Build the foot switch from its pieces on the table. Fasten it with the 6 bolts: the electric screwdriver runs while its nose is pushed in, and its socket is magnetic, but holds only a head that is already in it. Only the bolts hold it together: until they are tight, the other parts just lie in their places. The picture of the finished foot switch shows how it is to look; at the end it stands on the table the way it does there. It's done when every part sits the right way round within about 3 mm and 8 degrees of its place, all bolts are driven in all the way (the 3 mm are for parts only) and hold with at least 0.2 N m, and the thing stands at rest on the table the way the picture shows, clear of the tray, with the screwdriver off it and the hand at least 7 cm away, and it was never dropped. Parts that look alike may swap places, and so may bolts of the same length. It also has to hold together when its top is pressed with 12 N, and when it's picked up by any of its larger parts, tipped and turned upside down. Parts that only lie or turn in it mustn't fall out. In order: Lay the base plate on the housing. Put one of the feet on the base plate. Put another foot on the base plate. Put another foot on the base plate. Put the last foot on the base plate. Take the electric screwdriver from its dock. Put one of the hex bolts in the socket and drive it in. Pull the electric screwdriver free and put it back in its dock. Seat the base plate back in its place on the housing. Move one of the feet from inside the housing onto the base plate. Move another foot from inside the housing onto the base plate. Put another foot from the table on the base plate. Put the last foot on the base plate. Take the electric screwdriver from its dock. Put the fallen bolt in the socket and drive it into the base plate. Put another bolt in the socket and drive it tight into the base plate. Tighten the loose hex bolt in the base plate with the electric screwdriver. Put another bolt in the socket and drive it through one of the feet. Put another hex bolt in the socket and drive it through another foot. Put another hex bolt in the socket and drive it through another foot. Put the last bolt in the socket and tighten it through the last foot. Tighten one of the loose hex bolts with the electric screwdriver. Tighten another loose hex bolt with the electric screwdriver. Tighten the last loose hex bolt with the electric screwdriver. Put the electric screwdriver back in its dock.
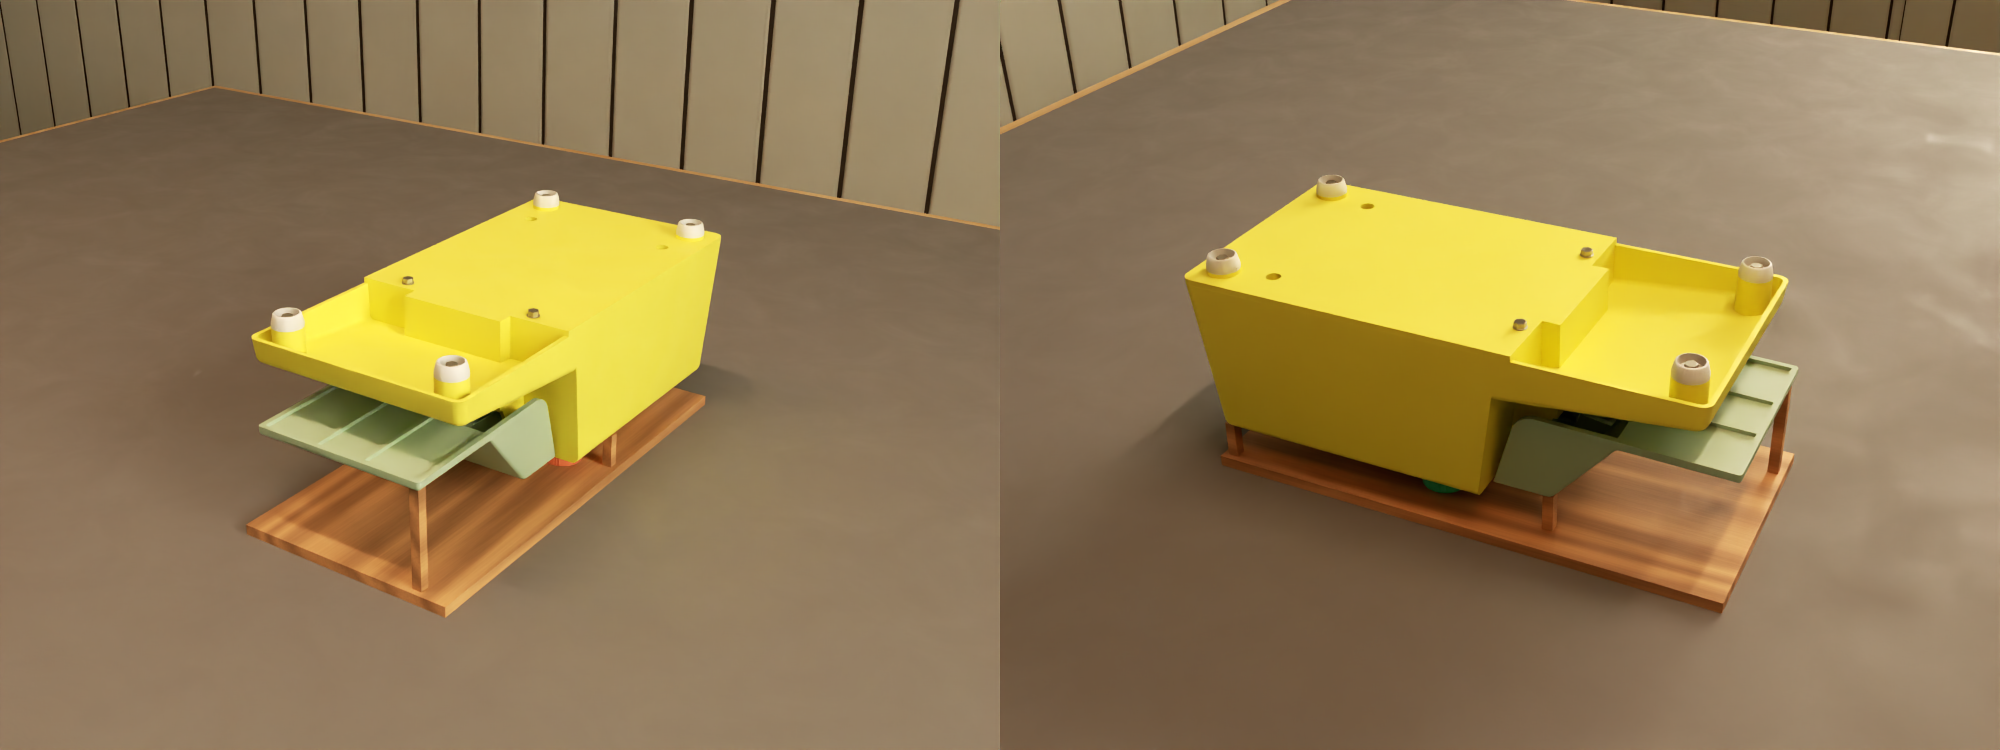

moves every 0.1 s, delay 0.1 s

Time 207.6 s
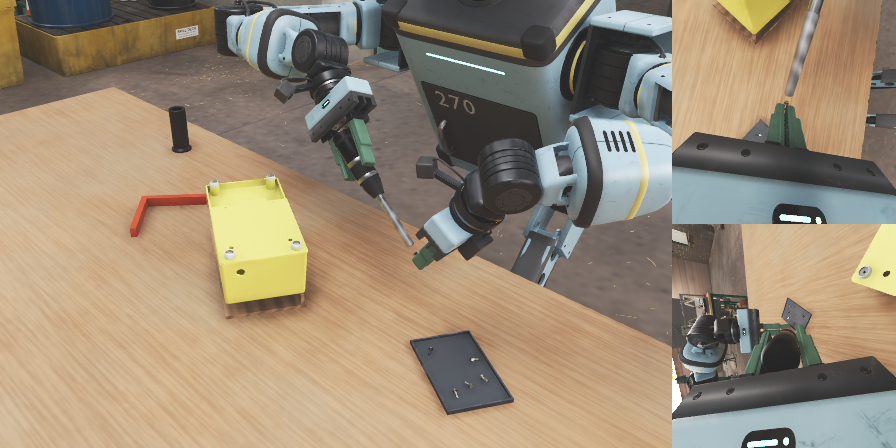C530 R511607470528558424441573534033e455581577 L533634451461583540571500571002e631582432

R504505497 L501499500
R503504498
R502503498
R502502498
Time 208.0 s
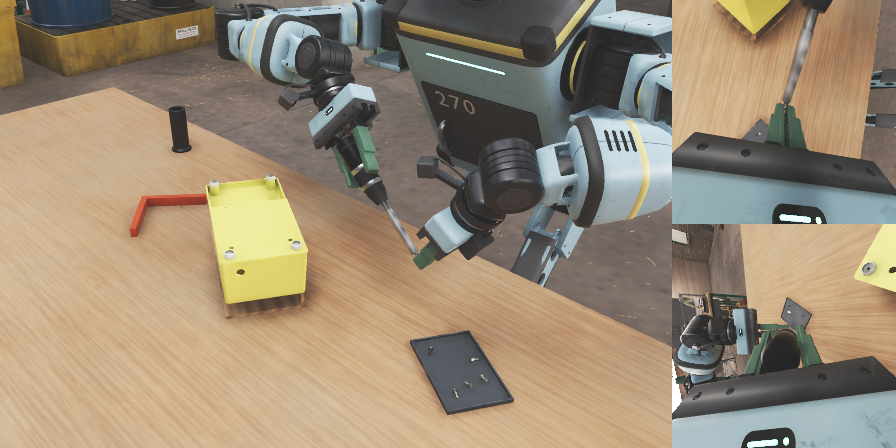C530 R512609469528558424441573534033e455583575 L533634451461583540571500571002e631582432

R503502497
R504502497 L499499501500500501496
R504502497
R504503497
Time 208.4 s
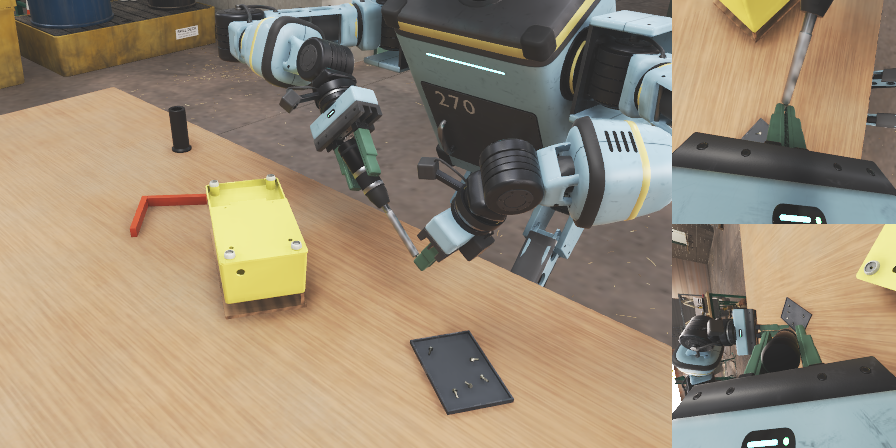C530 R513610468528559424441573535033e456583574 L533634451461583539571500571002e632582432

R504503497 L498498502501500500509
hold
R503501498
R502501498
